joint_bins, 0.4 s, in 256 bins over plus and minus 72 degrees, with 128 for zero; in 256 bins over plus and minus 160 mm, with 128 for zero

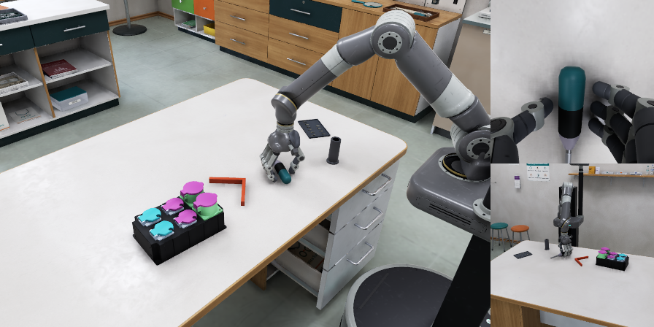R joints -28 41 -12 99 -1 48 -60, 595 186 26, 0 0 -100, 54 84 0, 53, tips 0 -40 175, 30 37 178, 0 37 178, -30 37 178. Torso joints 680. Base. Camera -129 1197 915, 55 -61 -57, -74 -67 1

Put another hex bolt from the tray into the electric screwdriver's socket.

128 121 127 128 123 136 127 91 128 128 128 128 128 128 128 128 128 128 128 128 128 128 128 128
